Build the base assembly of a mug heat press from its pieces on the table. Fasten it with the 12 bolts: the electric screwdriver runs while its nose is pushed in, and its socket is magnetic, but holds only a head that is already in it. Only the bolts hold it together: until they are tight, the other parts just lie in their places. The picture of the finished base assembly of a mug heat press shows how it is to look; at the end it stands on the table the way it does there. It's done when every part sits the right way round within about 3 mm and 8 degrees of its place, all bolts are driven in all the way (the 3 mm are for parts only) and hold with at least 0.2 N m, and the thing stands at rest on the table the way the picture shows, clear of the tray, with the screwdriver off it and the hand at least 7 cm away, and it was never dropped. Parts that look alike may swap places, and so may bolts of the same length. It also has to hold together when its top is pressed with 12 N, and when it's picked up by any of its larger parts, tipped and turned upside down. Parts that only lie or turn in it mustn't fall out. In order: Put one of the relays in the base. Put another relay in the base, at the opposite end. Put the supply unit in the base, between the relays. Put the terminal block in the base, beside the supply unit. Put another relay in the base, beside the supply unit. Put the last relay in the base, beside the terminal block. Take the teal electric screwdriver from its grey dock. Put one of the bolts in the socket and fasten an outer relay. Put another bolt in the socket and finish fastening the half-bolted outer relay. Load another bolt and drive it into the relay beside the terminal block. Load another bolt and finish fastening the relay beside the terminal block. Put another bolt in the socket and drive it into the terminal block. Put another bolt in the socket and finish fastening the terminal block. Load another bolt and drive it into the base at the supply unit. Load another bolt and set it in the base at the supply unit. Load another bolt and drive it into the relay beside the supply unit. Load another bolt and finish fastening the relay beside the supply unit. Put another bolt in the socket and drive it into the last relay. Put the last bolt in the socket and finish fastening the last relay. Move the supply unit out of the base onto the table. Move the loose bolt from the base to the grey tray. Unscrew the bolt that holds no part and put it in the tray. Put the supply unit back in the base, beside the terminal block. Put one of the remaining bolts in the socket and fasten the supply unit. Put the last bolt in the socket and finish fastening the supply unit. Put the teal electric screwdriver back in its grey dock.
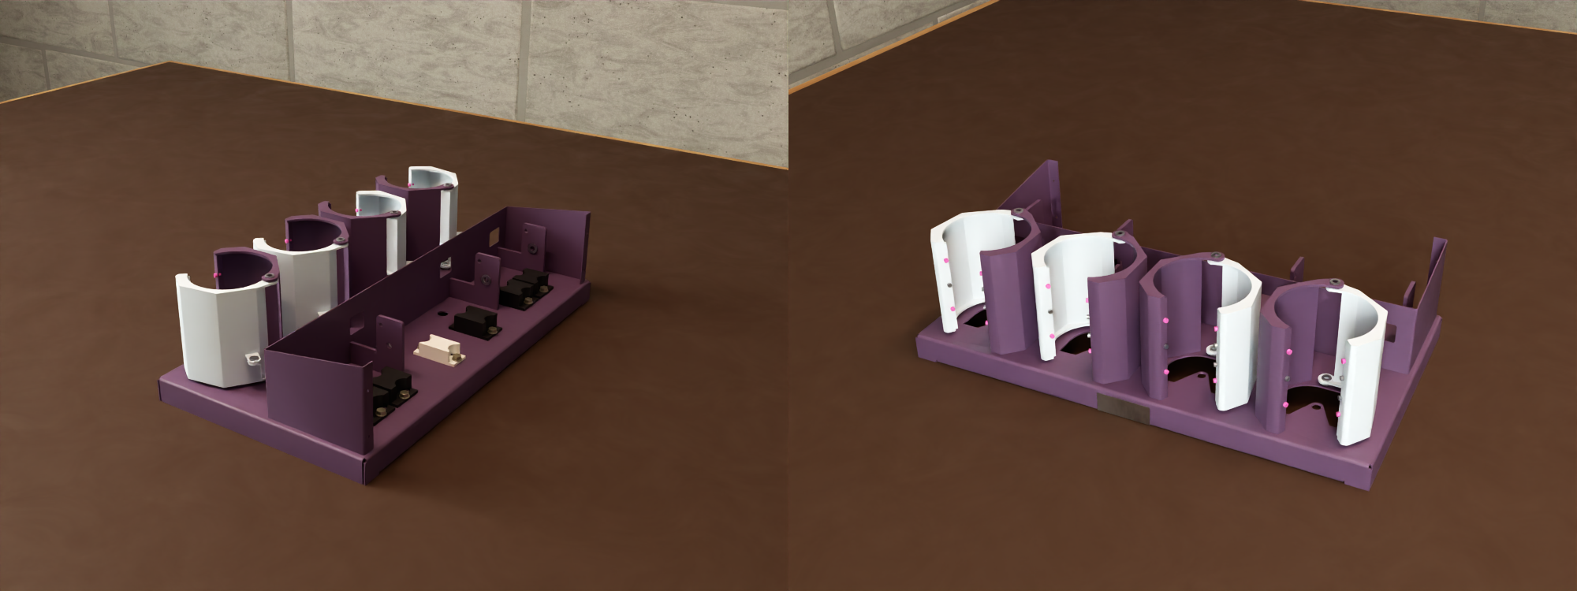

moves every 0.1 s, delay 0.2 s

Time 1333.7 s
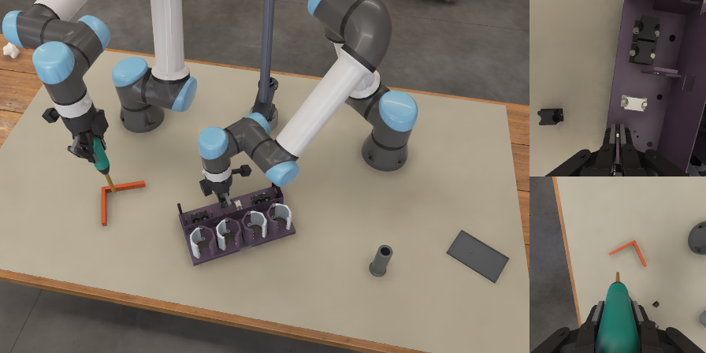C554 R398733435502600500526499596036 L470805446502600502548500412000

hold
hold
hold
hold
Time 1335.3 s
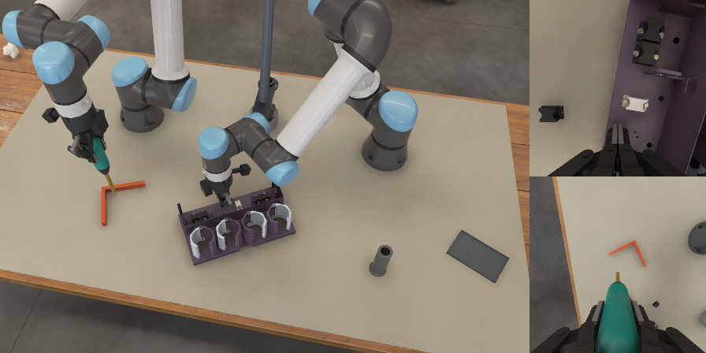C554 R398733435502600500526499596036 L470805446502600502551500414000

hold
hold
hold
hold
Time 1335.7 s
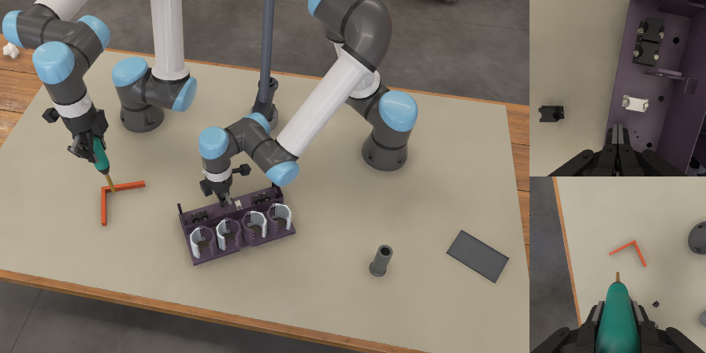C554 R398733435502600500526499596036 L470805446502600502551500414000

hold
hold
hold
hold
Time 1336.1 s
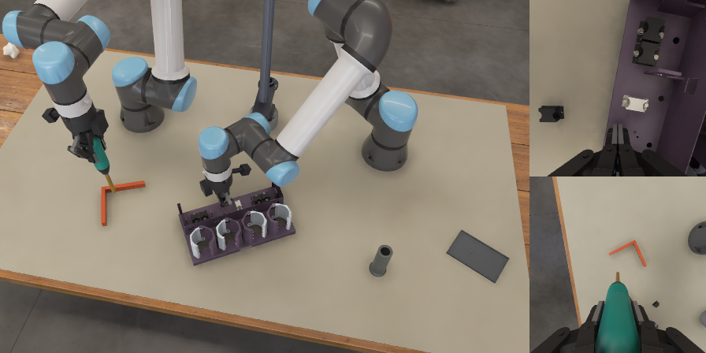C554 R398733435502600500526499596036 L470805446502600502551500414000

hold
hold
hold
hold
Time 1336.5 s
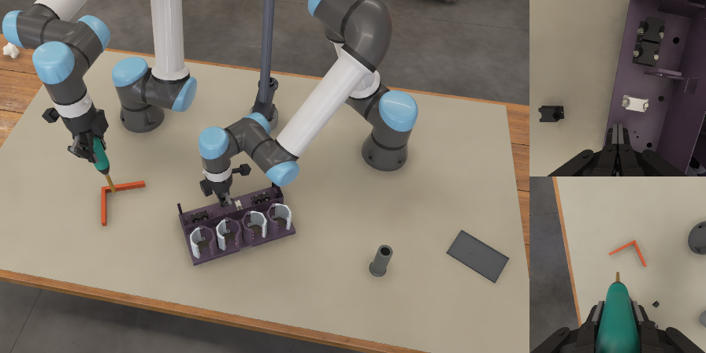C554 R398733435502600500526499596036 L470805446502600502551500414000

hold
hold
hold
hold
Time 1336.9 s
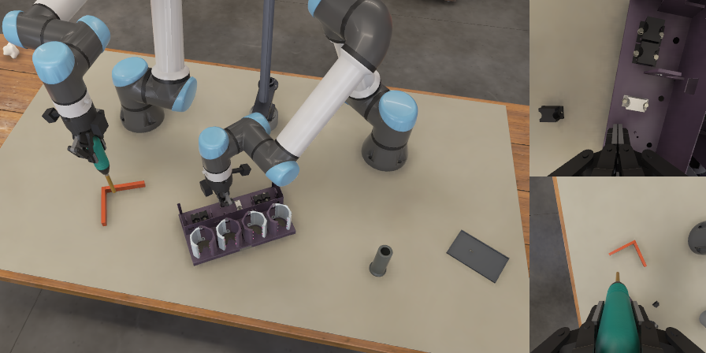C554 R398733435502600500526499596036 L470805446502600502551500414000

hold
hold
hold
L500501500
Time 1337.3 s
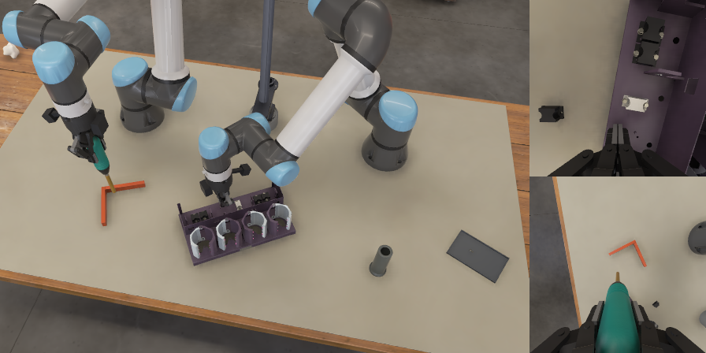C554 R398733435502600500526499596036 L470805446502600502551500414000

hold
L500499500
L500498500
L500498500
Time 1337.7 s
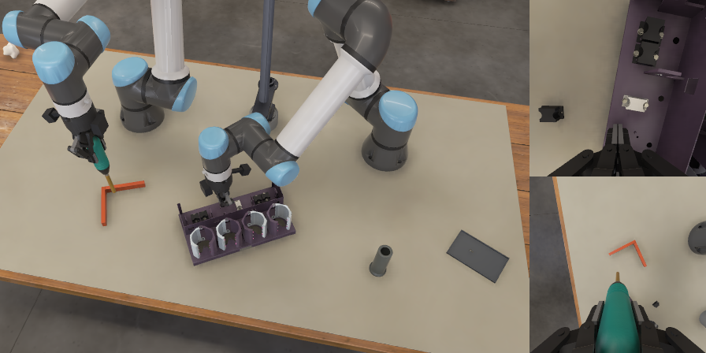C554 R398733435502600500526499596036 L470805446502600502551500414000

L500499500500499500510
hold
hold
hold
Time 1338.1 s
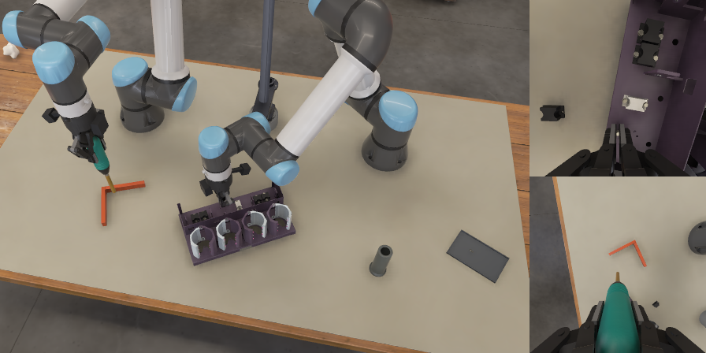C554 R398733435502600500526499596036 L470805446502600502552500415011

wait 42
L500500500500501500500
L500501500500504500500
L500502500500505499500
L500502500500504499500
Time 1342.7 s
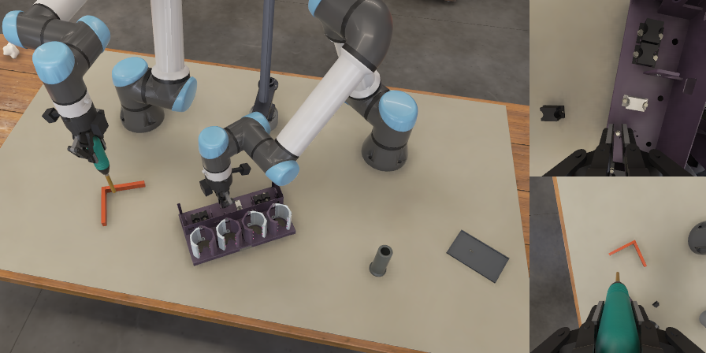C554 R398733435502600500526499596036 L470805446502600502551500414010

hold
L500501500
hold
L500501500
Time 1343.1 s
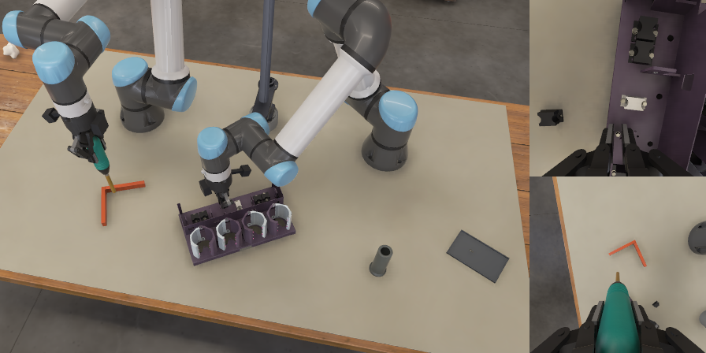C554 R398733435502600500526499596036 L470806446503600502547500412010

L500501500
hold
L500500500
hold
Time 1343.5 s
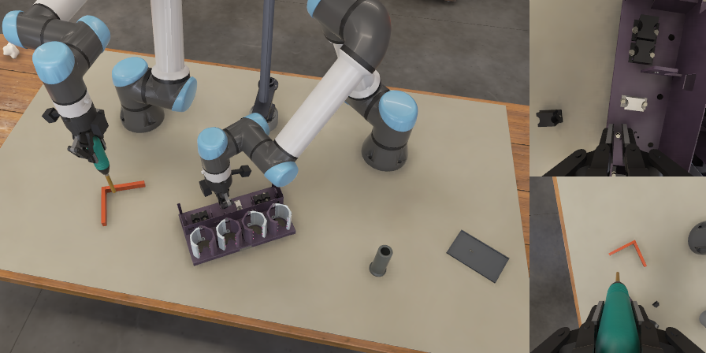C554 R398733435502600500526499596036 L470806446503600502547500412010

hold
hold
hold
hold
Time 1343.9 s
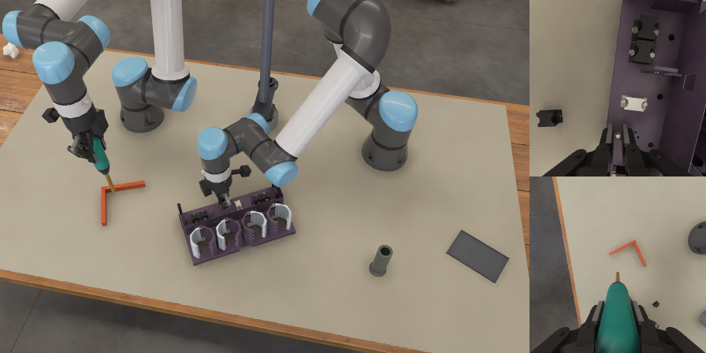C554 R398733435502600500526499596036 L470806446503600502547500412010

hold
hold
hold
hold
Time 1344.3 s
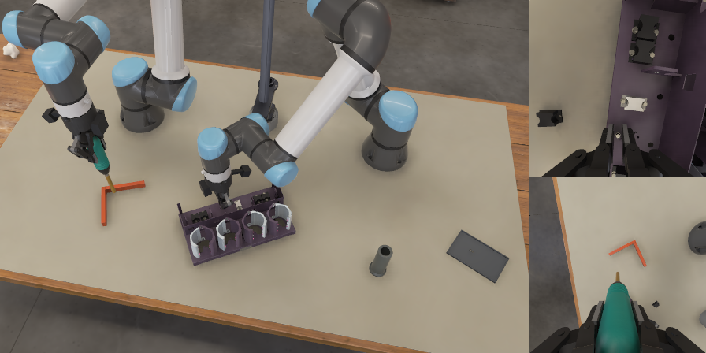C554 R398733435502600500526499596036 L470806446503600502547500412010

hold
hold
hold
hold
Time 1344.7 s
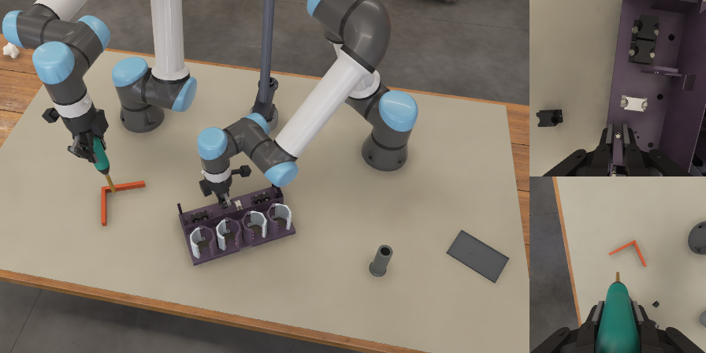C554 R398733435502600500526499596036 L470806446503600502547500412010

hold
hold
hold
hold
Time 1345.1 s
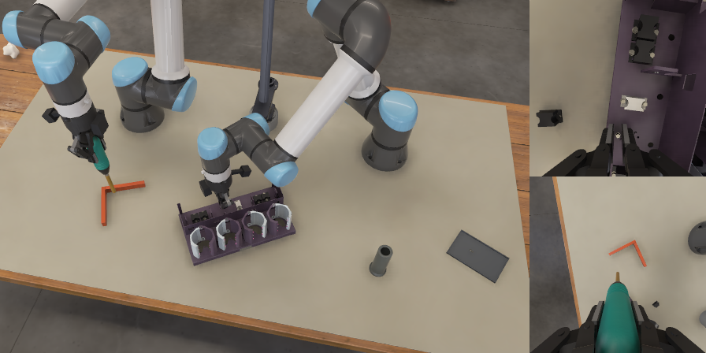C554 R398733435502600500526499596036 L470806446503600502547500412010

hold
hold
hold
hold
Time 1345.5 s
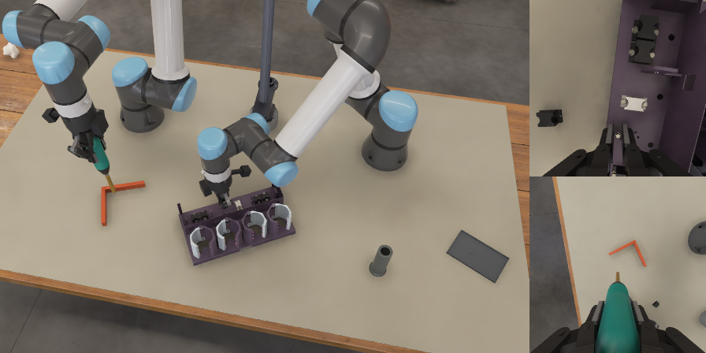C554 R398733435502600500526499596036 L470806446503600502547500412010

hold
hold
hold
hold
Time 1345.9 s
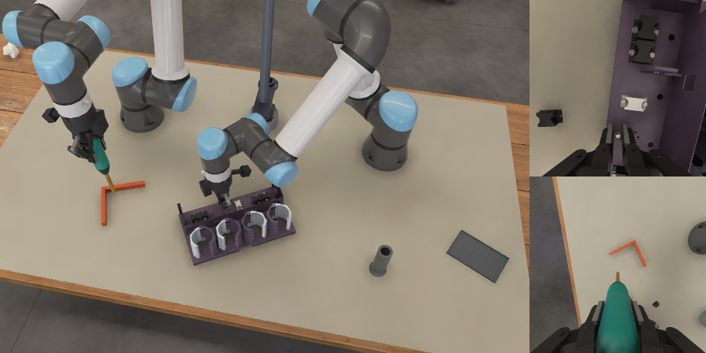C554 R398733435502600500526499596036 L470806446503600502547500412010

hold
hold
hold
hold
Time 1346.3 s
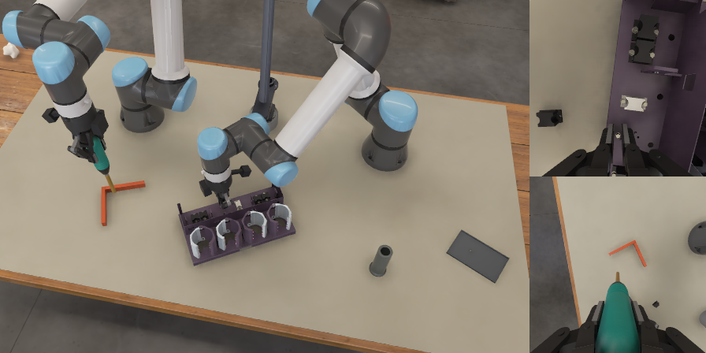C554 R398733435502600500526499596036 L470806446503600502547500412010

hold
hold
hold
hold
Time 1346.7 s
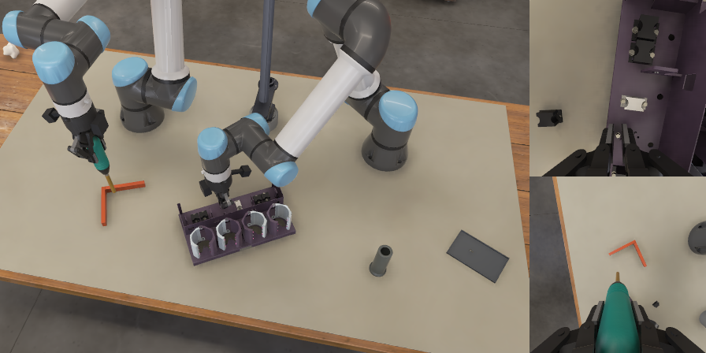C554 R398733435502600500526499596036 L470806446503600502547500412010

hold
hold
hold
hold
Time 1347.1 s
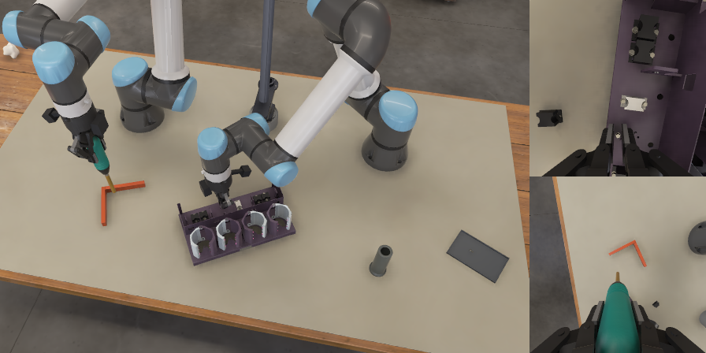C554 R398733435502600500526499596036 L470806446503600502547500412010

hold
hold
hold
hold
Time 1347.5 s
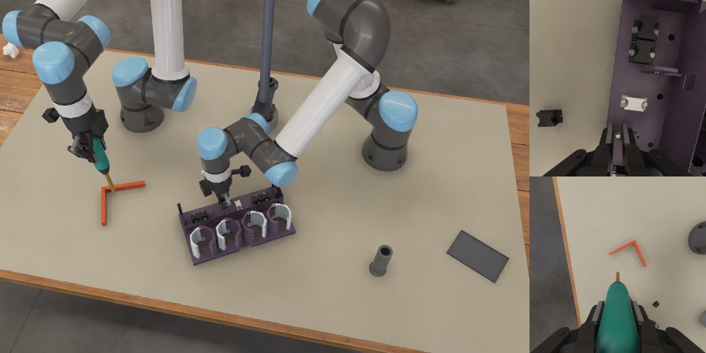C554 R398733435502600500526499596036 L470806446503600502547500412010

hold
hold
hold
hold
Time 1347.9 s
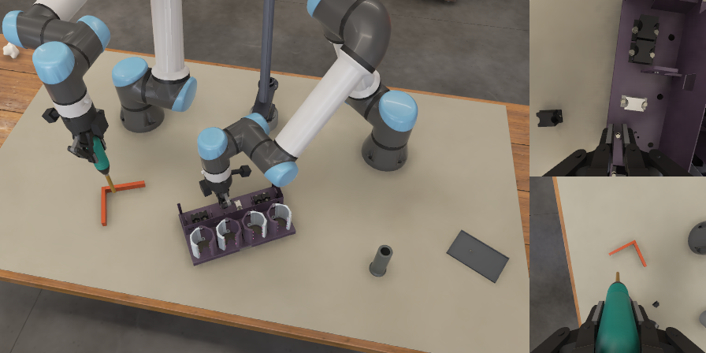C554 R398733435502600500526499596036 L470806446503600502547500412010

hold
hold
hold
hold
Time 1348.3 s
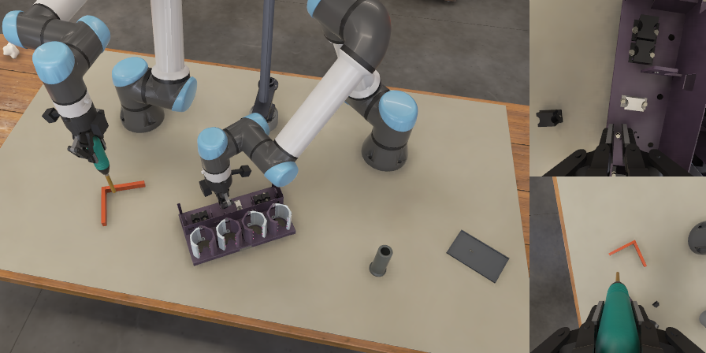C554 R398733435502600500526499596036 L470806446503600502547500412010

hold
hold
hold
hold
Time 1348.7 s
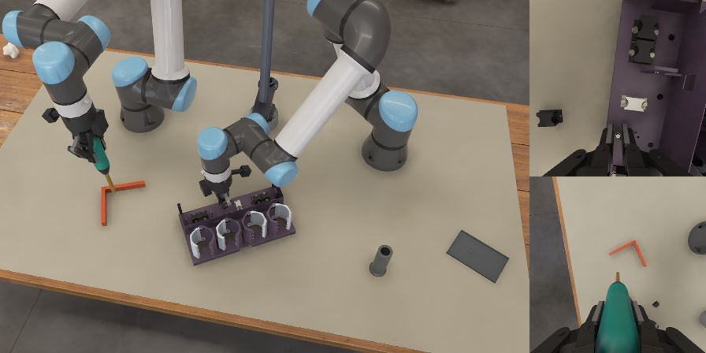C554 R398733435502600500526499596036 L470806446503600502547500412010

hold
hold
hold
hold
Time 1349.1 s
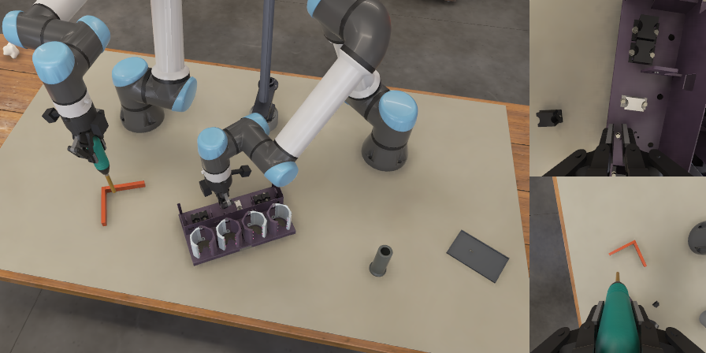C554 R398733435502600500526499596036 L470806446503600502547500412010

hold
hold
hold
hold
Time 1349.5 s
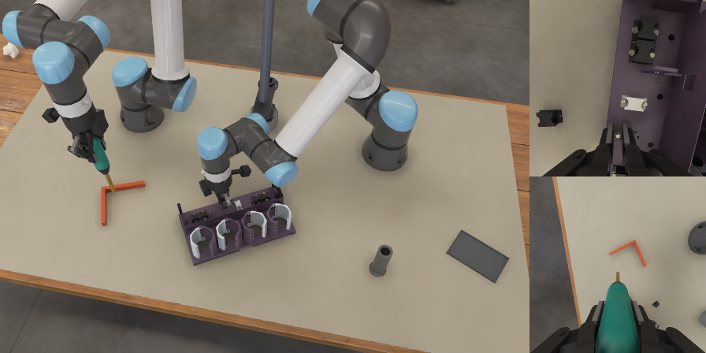C554 R398733435502600500526499596036 L470806446503600502547500412010

hold
hold
hold
hold
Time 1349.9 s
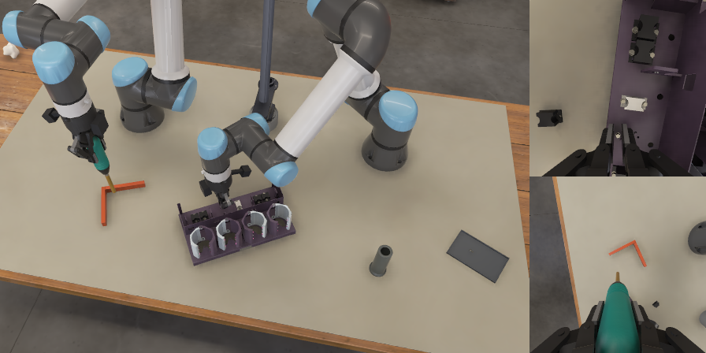C554 R398733435502600500526499596036 L470806446503600502547500412010

hold
hold
hold
hold
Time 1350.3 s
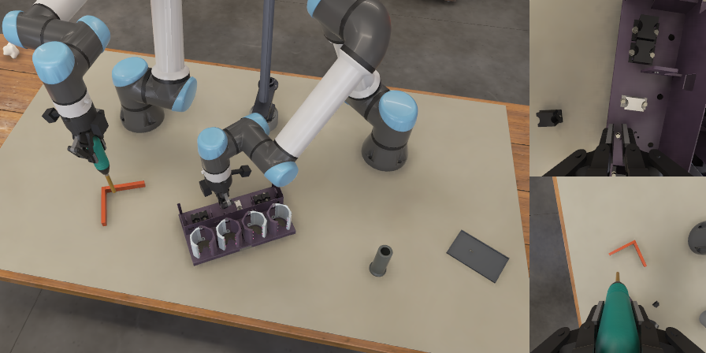C554 R398733435502600500526499596036 L470806446503600502547500412010

hold
hold
hold
hold
